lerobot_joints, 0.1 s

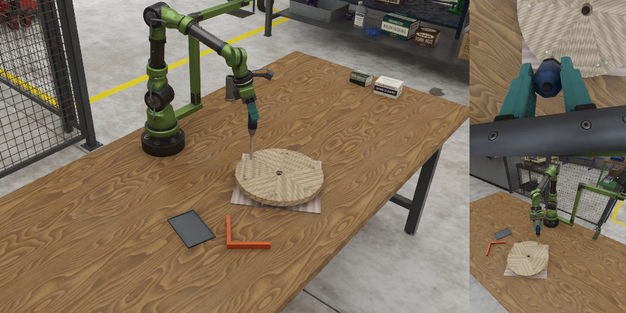R joints -20 -1 -8 112 -6 65 122, 359 112 236, 20 23 -95, 72 -69 -1, 31. Camera 1272 -1065 1079, -53 63 -57, 76 65 2
{"j1.pos": -19.8, "j2.pos": -1.4, "j3.pos": -8.3, "j4.pos": 112.0, "j5.pos": -5.6, "j6.pos": 65.1, "j7.pos": 121.9, "grip.pos": 33}

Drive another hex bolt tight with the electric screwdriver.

{"j1.pos": -19.9, "j2.pos": -1.4, "j3.pos": -8.3, "j4.pos": 111.9, "j5.pos": -5.7, "j6.pos": 65.2, "j7.pos": 121.9, "grip.pos": 0}
